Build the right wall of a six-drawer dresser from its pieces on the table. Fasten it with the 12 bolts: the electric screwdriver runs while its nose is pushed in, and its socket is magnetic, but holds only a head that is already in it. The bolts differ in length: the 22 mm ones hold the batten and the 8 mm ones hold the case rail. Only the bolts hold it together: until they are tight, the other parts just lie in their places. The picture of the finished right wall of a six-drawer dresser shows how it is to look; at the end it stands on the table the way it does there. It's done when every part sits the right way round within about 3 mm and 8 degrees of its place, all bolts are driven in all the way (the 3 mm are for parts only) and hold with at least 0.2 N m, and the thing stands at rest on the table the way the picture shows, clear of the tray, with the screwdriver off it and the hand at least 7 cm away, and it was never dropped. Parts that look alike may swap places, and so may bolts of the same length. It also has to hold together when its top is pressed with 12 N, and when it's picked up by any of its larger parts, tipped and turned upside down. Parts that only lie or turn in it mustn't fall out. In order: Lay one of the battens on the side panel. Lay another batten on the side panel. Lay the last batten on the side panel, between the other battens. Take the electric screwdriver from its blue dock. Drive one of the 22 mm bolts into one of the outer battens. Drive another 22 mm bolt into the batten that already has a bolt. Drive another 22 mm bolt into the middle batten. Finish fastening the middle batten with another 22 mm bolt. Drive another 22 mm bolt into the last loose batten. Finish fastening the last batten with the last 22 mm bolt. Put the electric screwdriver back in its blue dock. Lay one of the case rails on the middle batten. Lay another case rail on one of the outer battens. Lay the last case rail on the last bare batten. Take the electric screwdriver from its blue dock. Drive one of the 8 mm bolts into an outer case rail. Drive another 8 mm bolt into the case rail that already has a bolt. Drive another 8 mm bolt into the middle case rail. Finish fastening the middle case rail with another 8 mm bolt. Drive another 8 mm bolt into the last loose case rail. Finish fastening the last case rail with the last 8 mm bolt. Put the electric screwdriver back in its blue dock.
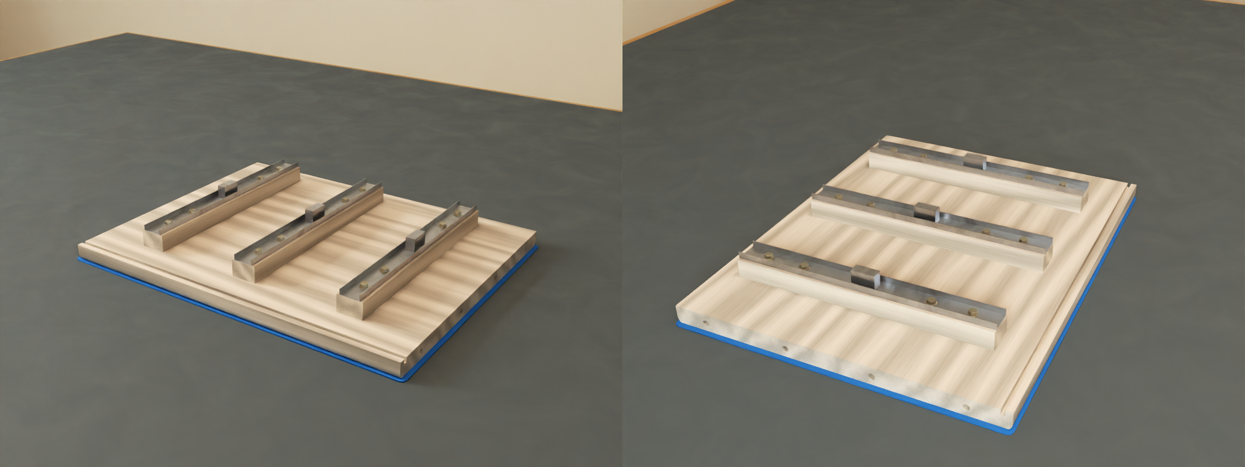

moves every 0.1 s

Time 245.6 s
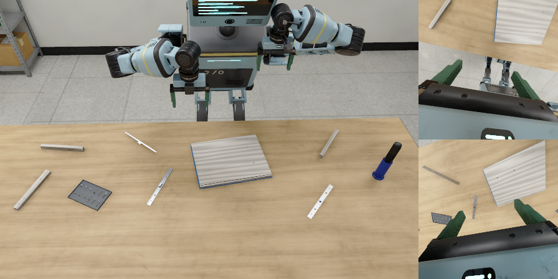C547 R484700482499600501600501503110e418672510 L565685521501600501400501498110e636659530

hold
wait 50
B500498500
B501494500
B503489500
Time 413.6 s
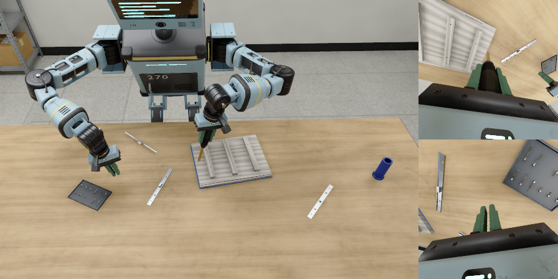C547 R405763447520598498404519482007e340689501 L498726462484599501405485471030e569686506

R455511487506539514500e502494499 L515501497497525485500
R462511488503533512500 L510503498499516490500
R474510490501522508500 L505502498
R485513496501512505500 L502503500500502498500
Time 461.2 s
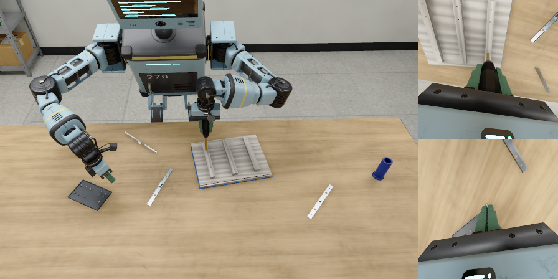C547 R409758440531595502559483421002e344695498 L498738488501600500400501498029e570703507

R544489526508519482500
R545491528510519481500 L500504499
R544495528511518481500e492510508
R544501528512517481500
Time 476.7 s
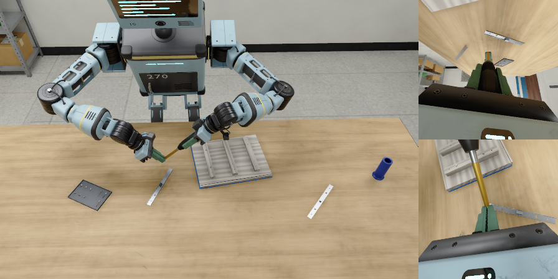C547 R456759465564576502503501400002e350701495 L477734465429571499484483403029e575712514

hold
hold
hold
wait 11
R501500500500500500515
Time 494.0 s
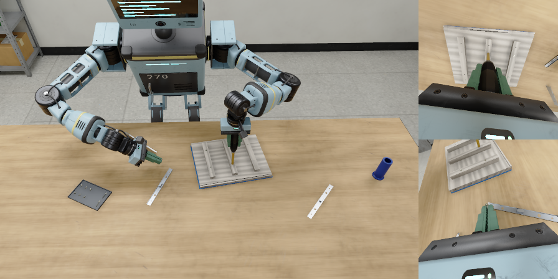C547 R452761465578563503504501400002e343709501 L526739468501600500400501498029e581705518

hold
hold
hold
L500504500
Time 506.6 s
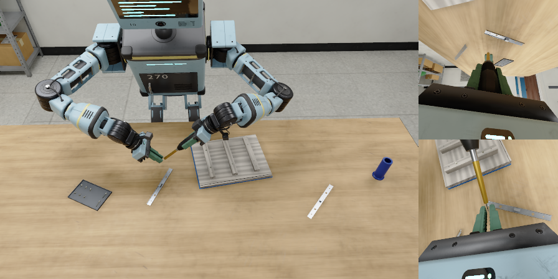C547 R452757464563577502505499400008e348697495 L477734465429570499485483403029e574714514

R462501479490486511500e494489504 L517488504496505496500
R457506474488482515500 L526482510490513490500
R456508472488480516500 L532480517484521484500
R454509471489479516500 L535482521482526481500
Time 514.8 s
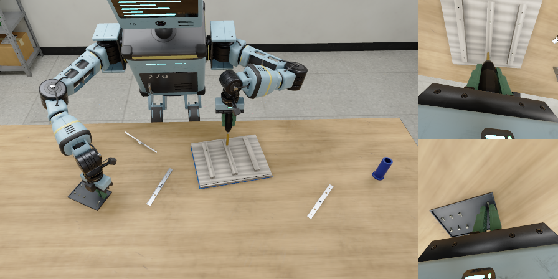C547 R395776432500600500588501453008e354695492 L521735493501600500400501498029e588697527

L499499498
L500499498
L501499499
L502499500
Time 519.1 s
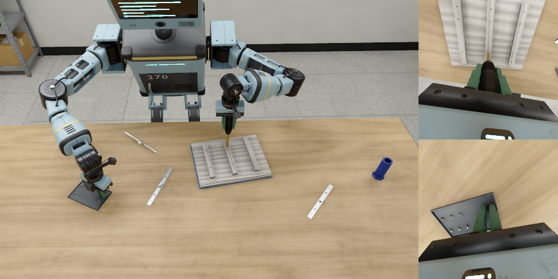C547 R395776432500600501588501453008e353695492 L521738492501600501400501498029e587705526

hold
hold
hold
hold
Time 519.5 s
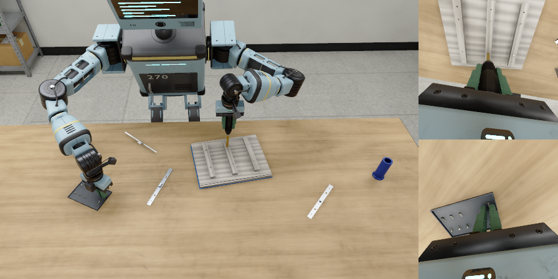C547 R395776432500600500588500453008e353695492 L521738492501600501400501498029e587705526

hold
hold
L500503499
R501501500
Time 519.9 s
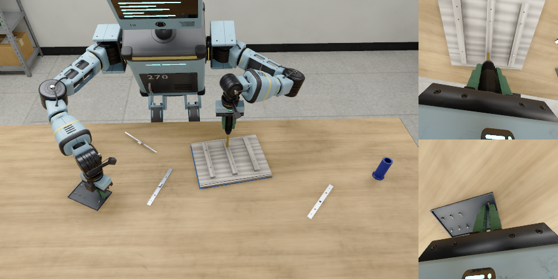C547 R395776432500600500588500453008e353695492 L521738492501600501400501498029e587705526

R501502500
R501503500 L500503499
R501504499
R501504499
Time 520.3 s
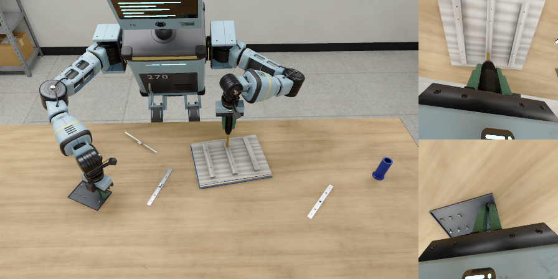C547 R395777432500600500588500453008e354696492 L521738492501600501400501498029e587705526

R500503500
L500503499
R500502500500500500492
hold
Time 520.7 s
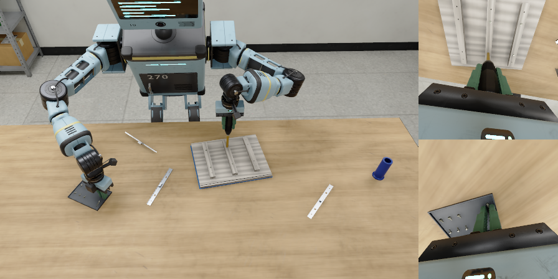C547 R395777432500600500588500453002e354696492 L521738492501600501400501498029e587705526

L500503499
hold
hold
L500503499
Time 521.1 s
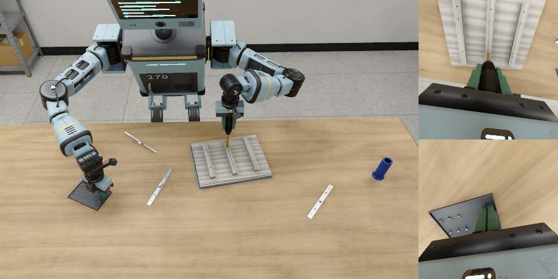C547 R395777432500600500588500453002e354696492 L521738492501600501400501498029e587705526

hold
hold
L500503499
hold
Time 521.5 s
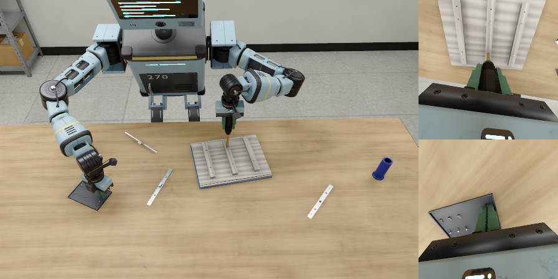C547 R395777432500600500588500453002e354696492 L521738492501600501400501498029e587705526

hold
L500503499
hold
R500501500
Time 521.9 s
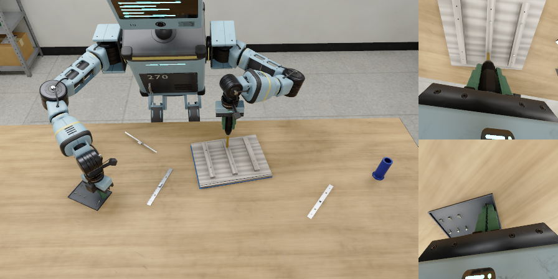C547 R395777432500600500588500453002e354696492 L521738492501600501400501498029e587705527

R502492501 L500503499
R504481502501502498500
R514471508501508493500
R526468515502515487500 L500503499
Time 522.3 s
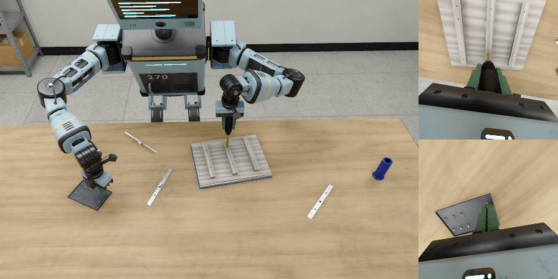C547 R398770434504600501585497448002e351693493 L521739492501600501400501498029e587705527

R535470521504520483500e485489509
R539473524506522481500
R543480526507523480500
R545487527509524479500 L500504499
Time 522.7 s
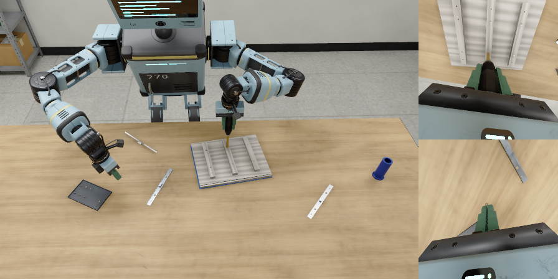C547 R415759444531595502562482424002e345690497 L521739492501600501400501498029e587705527

R546492527512524478500
R547496526514523477500
R547504526515521478500e495518505
R546510527516520479500
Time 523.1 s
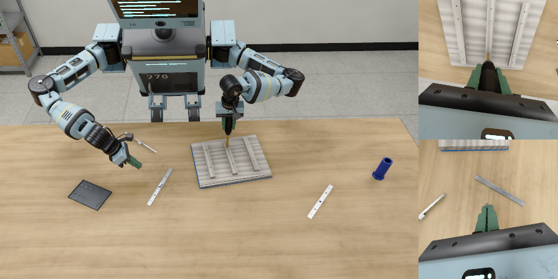C547 R435756455560580504526485405002e341697500 L521739492501600501400501498029e587705527

R541513524515517481500
R534514520513514484500
R526510513508509490500
R519507507504504495500 L500503499
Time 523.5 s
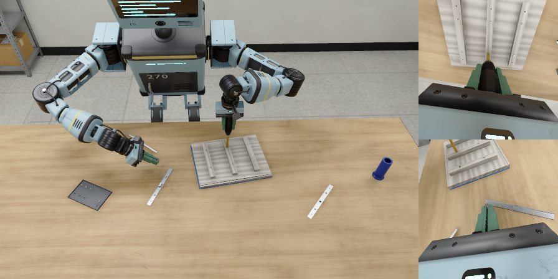C547 R450761464577564503504499400002e342705500 L521739492501600501400501498029e587705527

R511504503
hold
hold
L500503499
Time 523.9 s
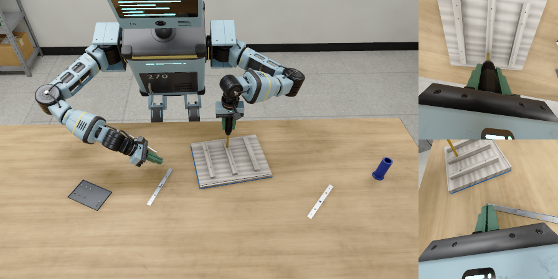C547 R453762464578563503503501400002e344707499 L521739492501600501400501497029e587705527

hold
hold
hold
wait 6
L501496499
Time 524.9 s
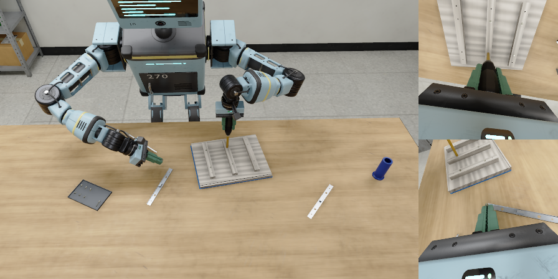C547 R453762464578563503503500400002e344707499 L521739492501600501400501498029e587705527

L501486499e502488499
Re501497499 L495477496499500503500
R500500500 L485468490499500508500
L471472482499500515500
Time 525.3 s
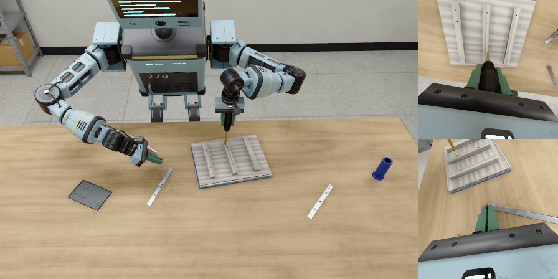C547 R453761464578563503503500400002e344706499 L519730490495600500400495498029e586700525

L460484476499500521500
L454494472499500524500
L452499471499500525500
L453504472499500525500
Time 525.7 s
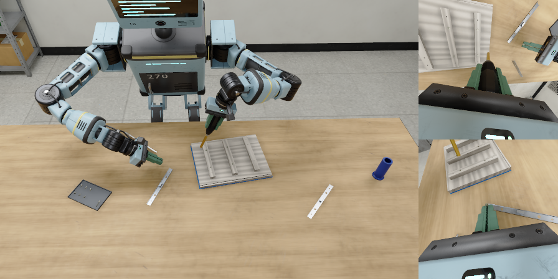C547 R453762464578563503503501400002e344706499 L500726479463593499407463498029e581705518

L454509473499500525500
L459512474499500523500
L466512477499500519500
L474511484499500513500
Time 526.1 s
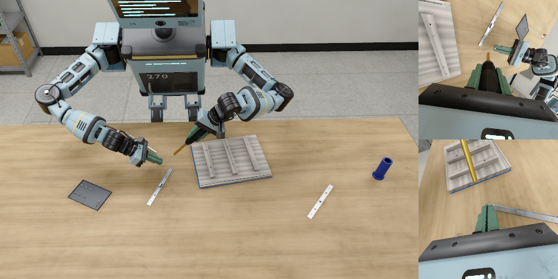C547 R453762464578563503503501400002e344706499 L483730468435576499424435498029e574717515

L480511492499500507500
L488508497
L495503499
hold
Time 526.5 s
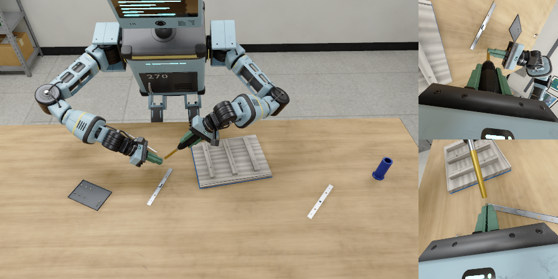C547 R453762464578563503503501400002e344706499 L477734466430572498428430499029e571721514

hold
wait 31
R501499500
R503497500
R505495501
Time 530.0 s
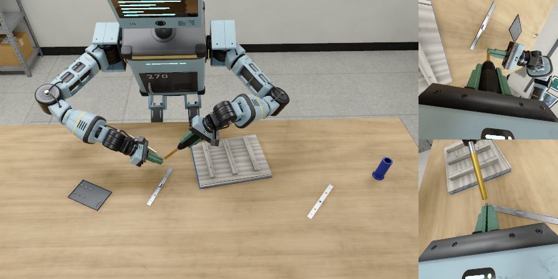C547 R454761464578563503503501400002e344706499 L477734466430572498428430499029e571721514

R504495501
R503497501
R502498501500500499500
R502498501
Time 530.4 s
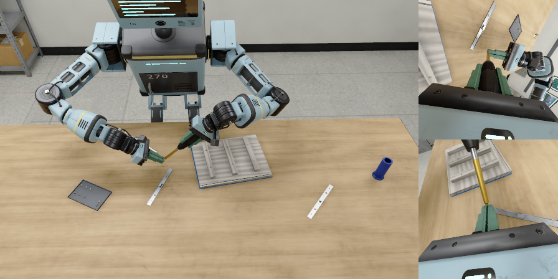C547 R455760465578562503503500400002e345705498 L477734466430572498428430499029e571721514

R501498501
R501499501
R502499500
R502499499 L500500500
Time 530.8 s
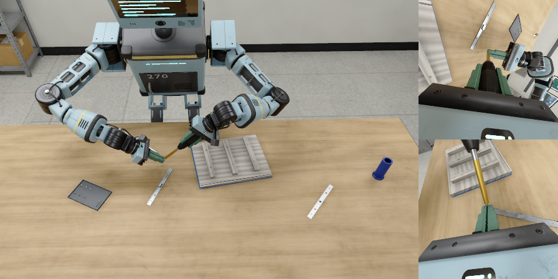C547 R455760465578562503503501400002e345705498 L477733466430572498428430499029e571721514

R501500500500500501500
R501500502500500503500 L500501500501498501500
R500499502500500507500 L500501500505495501500
R500498501500499510500 L499500499510490501500
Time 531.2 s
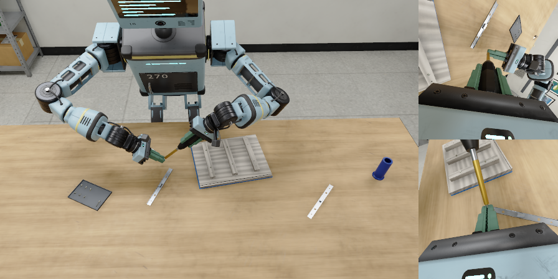C547 R455760465573568503503501400002e347701497 L477734466430571499429430492029e571721514

R500497500500500511500 L499500499516483501500
R500498500499500510500 L499501500521478501500
R499498501 L499501500523476501500
R500498501500500502500 L499501500524475501500
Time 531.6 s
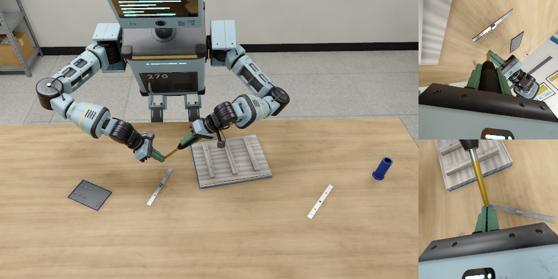C547 R455759465565576502503500400002e350694494 L477734465429571500439439450029e571721514

L499501499524474500500
L500501499525474500500
L500501499524475501500
L500501500523475500500e503496499
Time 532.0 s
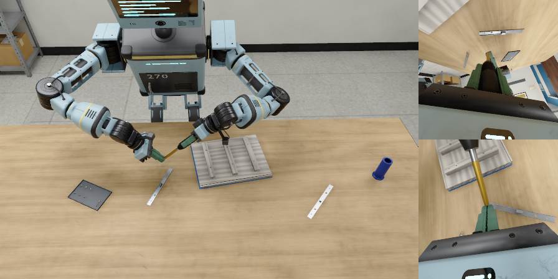C547 R455759465564577502503500400001e351694493 L477734465429570500465464413029e571720514

Re500499500 L499501500521478500500
L499501499517482500500
L500500499509490500500
hold
